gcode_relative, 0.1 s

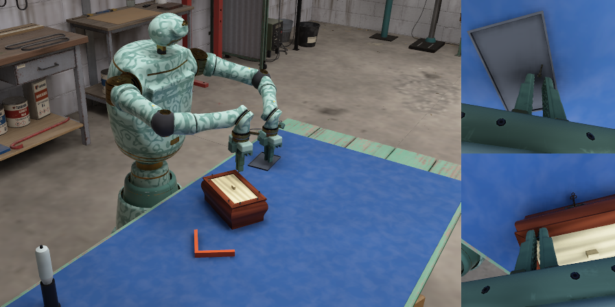R 554 -95 126, 0 0 -100, 87 -49 0, 6. L 516 204 27, 0 0 -100, 94 -35 0, 14. Base. Camera 1489 -1600 1087, -49 75 -45, 83 55 2

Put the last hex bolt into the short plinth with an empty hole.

T1 G91 G1 X-0.7 Y0.1 Z-2.0 A0.0 B0.0 C0.0 S6.0
T2 G91 G1 X0.2 Y0.0 Z-3.7
